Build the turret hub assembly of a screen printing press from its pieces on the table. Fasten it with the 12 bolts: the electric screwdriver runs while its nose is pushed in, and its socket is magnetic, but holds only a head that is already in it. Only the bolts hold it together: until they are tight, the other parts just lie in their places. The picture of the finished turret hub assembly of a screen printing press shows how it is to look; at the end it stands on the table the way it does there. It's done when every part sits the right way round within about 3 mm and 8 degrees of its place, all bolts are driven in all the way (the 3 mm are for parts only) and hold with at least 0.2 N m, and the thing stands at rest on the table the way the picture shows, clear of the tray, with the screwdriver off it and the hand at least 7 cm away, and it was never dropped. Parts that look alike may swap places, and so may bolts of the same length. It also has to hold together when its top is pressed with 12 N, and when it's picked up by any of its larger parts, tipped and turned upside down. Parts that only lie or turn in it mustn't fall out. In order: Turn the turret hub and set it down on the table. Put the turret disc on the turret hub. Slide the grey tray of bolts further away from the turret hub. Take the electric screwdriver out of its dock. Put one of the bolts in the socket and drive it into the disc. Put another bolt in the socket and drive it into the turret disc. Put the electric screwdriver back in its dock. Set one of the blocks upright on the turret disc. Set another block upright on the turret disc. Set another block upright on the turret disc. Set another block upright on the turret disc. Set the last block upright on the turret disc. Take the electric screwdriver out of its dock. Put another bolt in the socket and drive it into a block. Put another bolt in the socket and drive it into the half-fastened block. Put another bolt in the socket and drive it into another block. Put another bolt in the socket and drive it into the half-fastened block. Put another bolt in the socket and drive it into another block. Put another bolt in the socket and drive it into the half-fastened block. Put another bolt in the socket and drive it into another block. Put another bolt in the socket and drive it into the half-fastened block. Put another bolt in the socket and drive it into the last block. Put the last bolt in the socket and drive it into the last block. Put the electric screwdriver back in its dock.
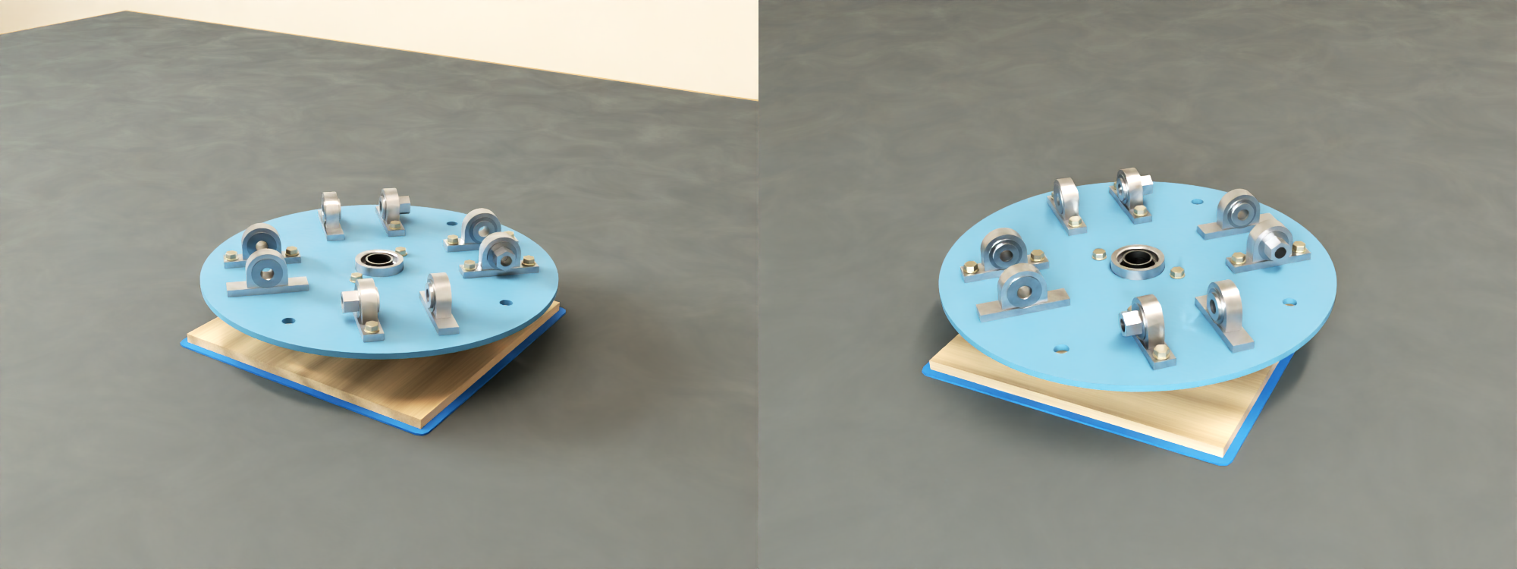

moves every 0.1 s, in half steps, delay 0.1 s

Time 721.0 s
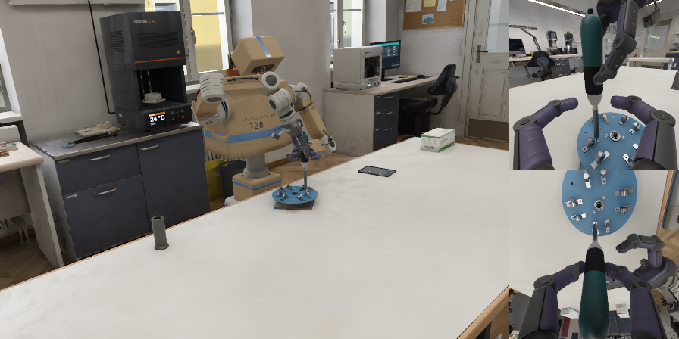C518 R542614634537592514466499594024t500481645i500521646e460544624 L541621641496500400400499504044t500531630i500470631e577639754

hold
R500496503
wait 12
R497500503
R496504501
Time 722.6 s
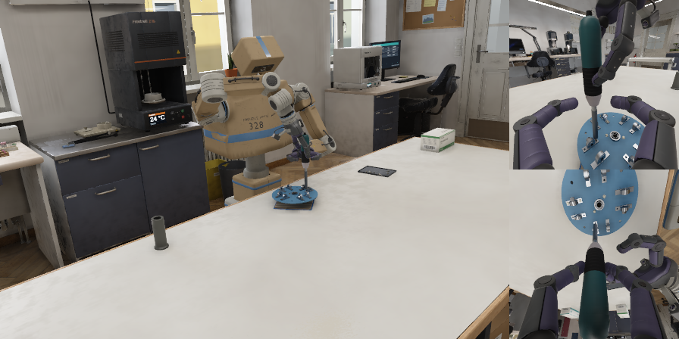C518 R542614634537592514466499594024t500481645i500521646e460544624 L541621641496500400400499504044t500531630i500470631e577639754

R496504501
hold
hold
hold
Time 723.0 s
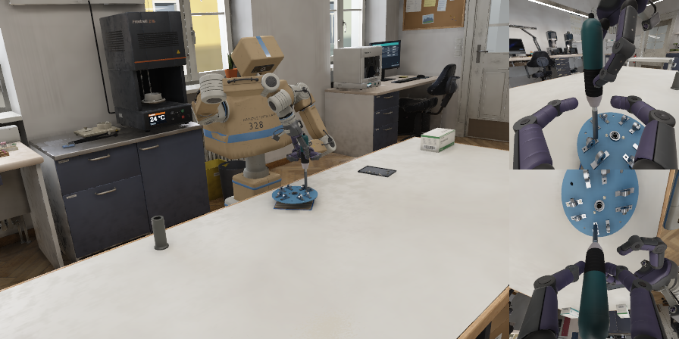C518 R541615633537592514467499594024t500481645i500521645e460545624 L541621641496500400400499504044t500531630i500470631e577639754

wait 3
R500500503
R500496503
R500494503
R501494504
hold
